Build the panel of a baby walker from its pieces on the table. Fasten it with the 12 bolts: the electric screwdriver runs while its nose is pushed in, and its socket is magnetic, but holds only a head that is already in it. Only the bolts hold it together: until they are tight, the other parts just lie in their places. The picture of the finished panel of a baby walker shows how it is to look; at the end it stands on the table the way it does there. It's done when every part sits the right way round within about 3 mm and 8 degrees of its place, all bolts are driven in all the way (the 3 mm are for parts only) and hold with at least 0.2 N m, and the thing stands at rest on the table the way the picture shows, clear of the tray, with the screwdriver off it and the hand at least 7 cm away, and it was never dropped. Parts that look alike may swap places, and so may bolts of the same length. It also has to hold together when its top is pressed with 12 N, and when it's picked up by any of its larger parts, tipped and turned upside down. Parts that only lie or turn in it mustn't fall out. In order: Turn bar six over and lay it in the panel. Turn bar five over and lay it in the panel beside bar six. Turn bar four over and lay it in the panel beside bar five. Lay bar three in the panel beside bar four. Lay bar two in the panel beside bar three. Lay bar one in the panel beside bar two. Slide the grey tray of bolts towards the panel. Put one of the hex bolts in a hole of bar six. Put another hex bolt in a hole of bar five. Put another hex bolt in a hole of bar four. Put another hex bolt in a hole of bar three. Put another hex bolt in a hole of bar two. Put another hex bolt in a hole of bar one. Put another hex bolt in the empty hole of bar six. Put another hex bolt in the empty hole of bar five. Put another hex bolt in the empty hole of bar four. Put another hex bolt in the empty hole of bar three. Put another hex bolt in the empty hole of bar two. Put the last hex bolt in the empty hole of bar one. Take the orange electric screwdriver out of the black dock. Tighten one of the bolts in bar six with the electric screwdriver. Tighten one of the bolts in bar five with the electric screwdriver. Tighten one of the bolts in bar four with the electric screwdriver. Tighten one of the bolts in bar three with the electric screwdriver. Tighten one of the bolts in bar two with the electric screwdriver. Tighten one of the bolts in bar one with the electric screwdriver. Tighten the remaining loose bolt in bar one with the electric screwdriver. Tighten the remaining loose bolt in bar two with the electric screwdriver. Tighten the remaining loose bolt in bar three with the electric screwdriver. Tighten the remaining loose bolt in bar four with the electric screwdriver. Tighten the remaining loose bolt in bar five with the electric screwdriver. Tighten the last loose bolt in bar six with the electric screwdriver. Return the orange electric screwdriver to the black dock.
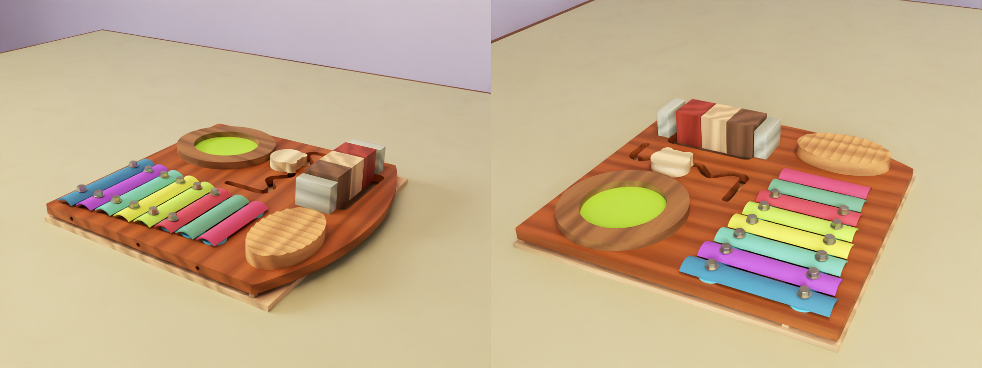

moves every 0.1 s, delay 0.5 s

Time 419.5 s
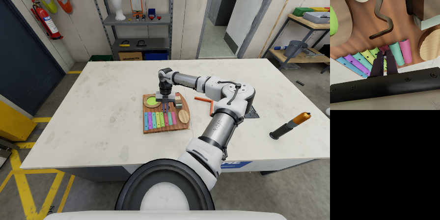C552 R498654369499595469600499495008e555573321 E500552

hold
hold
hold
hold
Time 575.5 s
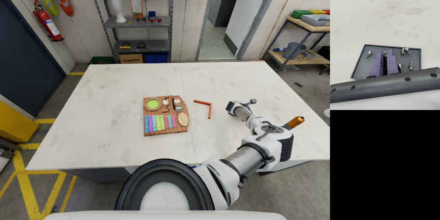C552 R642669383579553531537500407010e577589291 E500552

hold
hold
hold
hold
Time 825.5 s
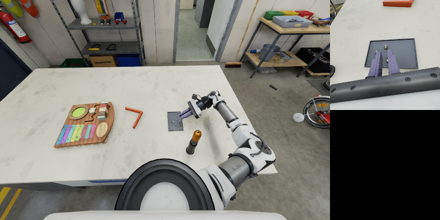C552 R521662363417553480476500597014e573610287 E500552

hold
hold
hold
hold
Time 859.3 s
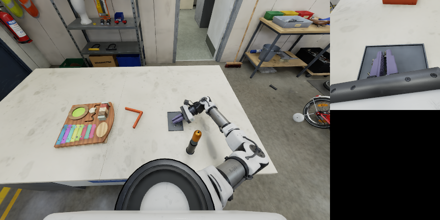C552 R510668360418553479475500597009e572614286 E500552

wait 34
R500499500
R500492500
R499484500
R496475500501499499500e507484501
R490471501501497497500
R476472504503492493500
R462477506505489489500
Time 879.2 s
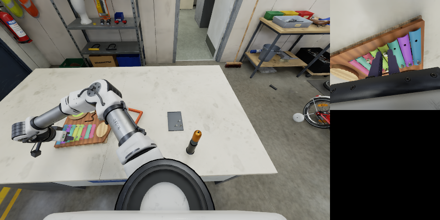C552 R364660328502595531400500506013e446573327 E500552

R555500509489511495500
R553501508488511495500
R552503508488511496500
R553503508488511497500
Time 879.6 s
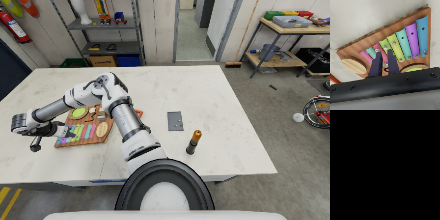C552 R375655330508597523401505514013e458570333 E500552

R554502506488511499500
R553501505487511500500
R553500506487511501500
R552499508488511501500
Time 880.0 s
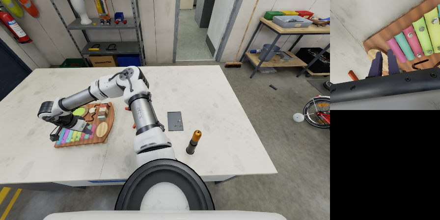C552 R398655334516599505405514528013e477571340 E500552

R551500508488511502500
R549500507488510503500
R549501508489510505500
R549501510489511506500
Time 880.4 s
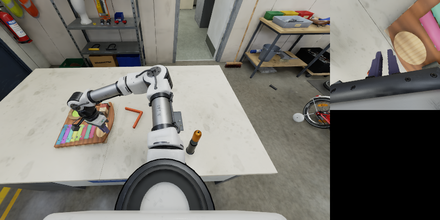C552 R420656336516598485410521539013e500573342 E500552

R549502511489511507500
R548502511490511507500
R548502511491511508500
R547501511492511509500
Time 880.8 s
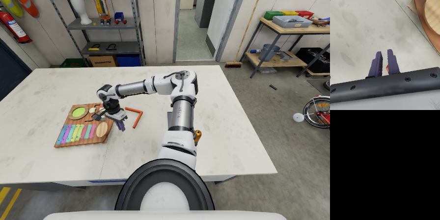C552 R441656339508594467416524549013e524576338 E500552

R548501511492511510500
R548501510493511510500
R549501509494511511500
R549500510495512511500
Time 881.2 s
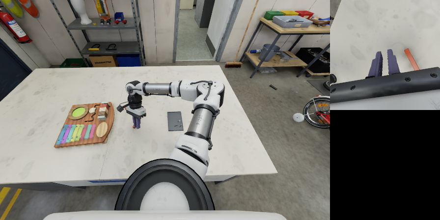C552 R462656344492588453422524558013e545582328 E500552

R549500511496512512500
R548500512497512512500
R546500513498512513500
R546499513498512513500
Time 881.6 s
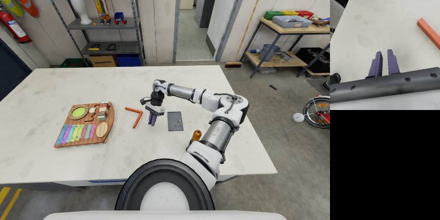C552 R482657348471580447429519568013e561588314 E500552

R546499513499512513500
R546500514499512513500
R536506511499510510500
R521513505500507507500
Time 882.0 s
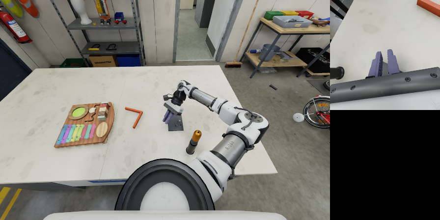C552 R502657352448570451440511579013e570594301 E500552

R507516500500504504500
R499514498
R496510498
hold
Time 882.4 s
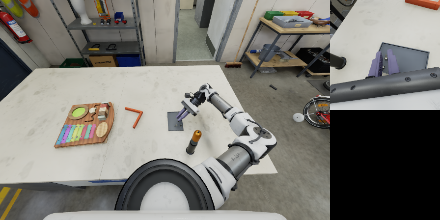C552 R521656358428557461453502588013e573601294 E500552

hold
hold
hold
hold
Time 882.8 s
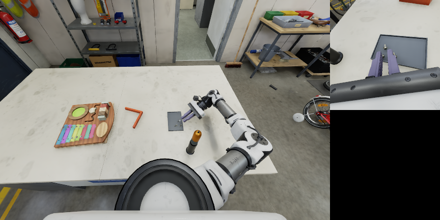C552 R524662358423553464458500591013e572605293 E500552

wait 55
R496502498e501498499
R490504495
R486506493
R484508492
R487508493
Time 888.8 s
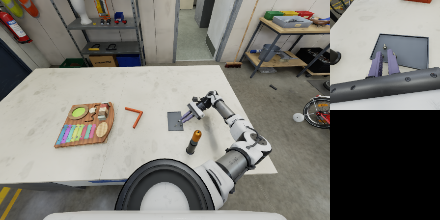C552 R524663358424553464457500591013e572605293 E500552

R491508495
R496506498
R498503499
hold
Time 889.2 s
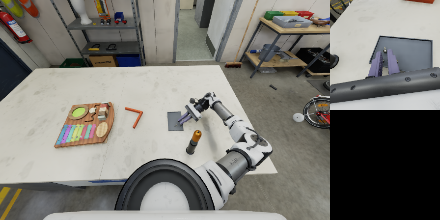C552 R519665355424553464457500590013e572606291 E500552

hold
R500500500500500500497
hold
hold
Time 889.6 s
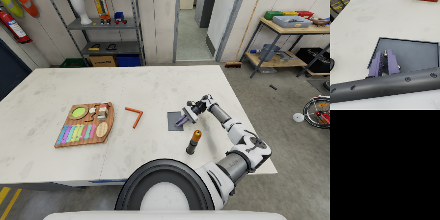C552 R516668354424553464457500590013e572608290 E500552

R499500500
R498500499
R497500499
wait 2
R500500500500500500497
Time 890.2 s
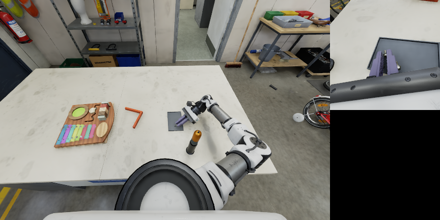C552 R516668354424553464457500591010e572608290 E500552

hold
hold
hold
hold
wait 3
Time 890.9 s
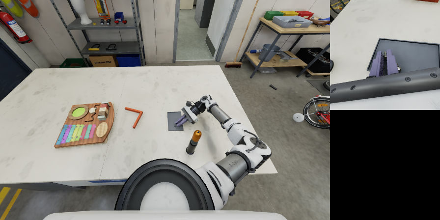C552 R515668354424553464457500591010e572608290 E500552

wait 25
R500494500
R499487500
R496478499500499499500
R491473498500498498500
R478474494501495494500
R464478489502491490500
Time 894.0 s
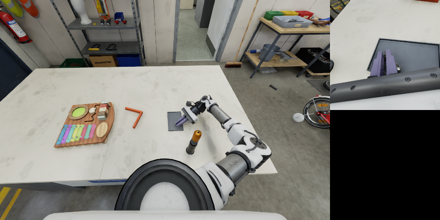C552 R515668354424553464457500591008e573608290 E500552

R454480487502488488500e495472523
R452481488501488487500
R453483489502488487500
R453485489503488487500
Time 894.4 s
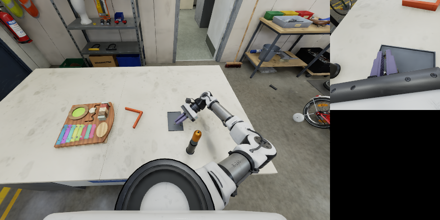C552 R512658353426555463456501590008e575602290 E500552

R452486490504488488500
R451488490504488488500
R451490490505488488500
R452492491507489489500
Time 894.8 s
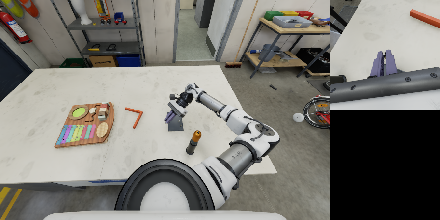C552 R494651348444568453442508581008e571591301 E500552

R451493492508489490500
R449495492509488490500e449477535
R448497491509488490500
R448497490510489491500
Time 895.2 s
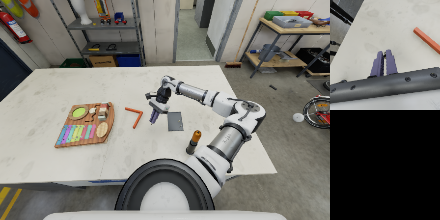C552 R474645344466579449431516571008e558581318 E500552

R448498491510489493500
R447497492511489494500
R446499493512489495500
R445500492512489495500
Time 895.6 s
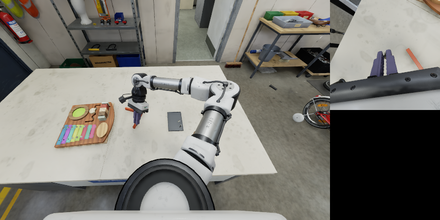C552 R453643340488589455422519560008e537573332 E500552

R447501493513489496500
R448502494513488497500
R449504494513488499500
R447506494513488500500
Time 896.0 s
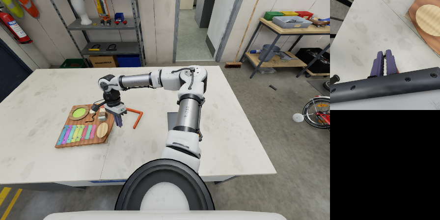C552 R430643337504595469416520550008e512568340 E500552

R446506494513489501500
R445505494513489502500
R446508495513489503500
R446512495512488504500
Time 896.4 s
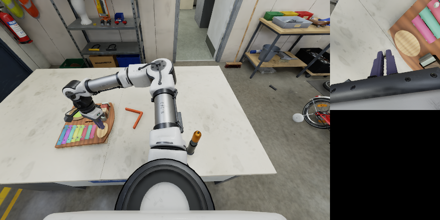C552 R408643334513598488409517538008e485565341 E500552

R447516494512488504500
R448516491512489504500
R458519492510491504500
R470523494507493503500
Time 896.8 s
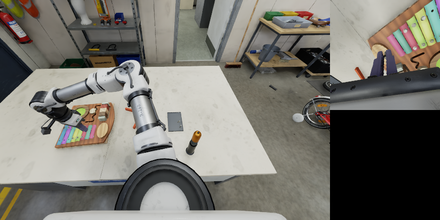C552 R385646332513599508404510526008e462565335 E500552

R485523498504496502500
R495519499
R500512501
hold
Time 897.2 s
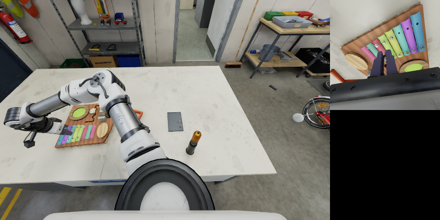C552 R363652329505596526401502511008e444570325 E500552

hold
hold
hold
hold
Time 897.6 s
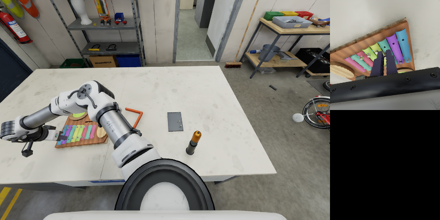C552 R358660328502595531400500506008e441574323 E500552

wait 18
R500501499
R500503498
R500504498
R500503499
R500502499
R500502500
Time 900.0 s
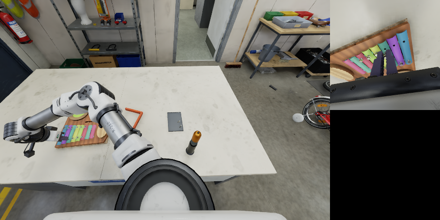C552 R358661328502595531400500506008e441574323 E500552

hold
R499502501
R499502500
hold
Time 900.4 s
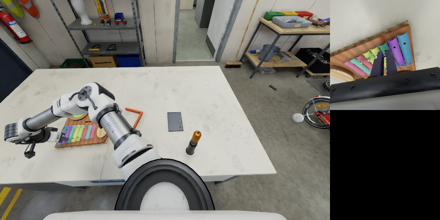C552 R358662327502595531400500506008e440575323 E500552

R500501499
R500502499
R500503499
R500503500
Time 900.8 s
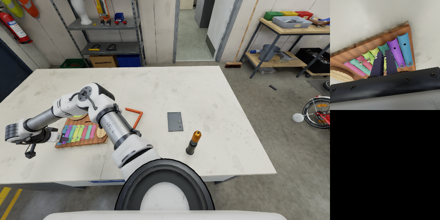C552 R357663327502595531400500506008e440576322 E500552

hold
R501501500
R501501500
hold
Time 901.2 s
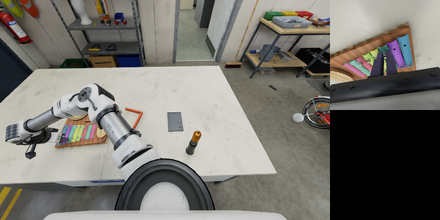C552 R357664327502595531400500506008e440576322 E500552

R500502500
hold
hold
R500500500
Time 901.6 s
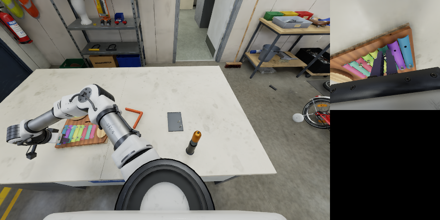C552 R358664327502595531400500506008e440576322 E500552

hold
hold
hold
hold
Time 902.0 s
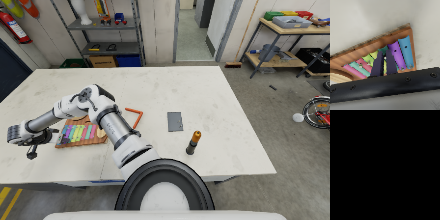C552 R358665327502595531400500506008e440577322 E500552

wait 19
R500500501
hold
hold
hold
R500501500
hold
R501501500
hold
hold
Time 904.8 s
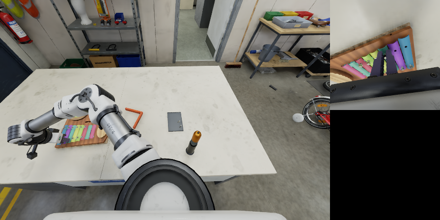C552 R358665327502595531400500506008e440577322 E500552

hold
hold
hold
hold
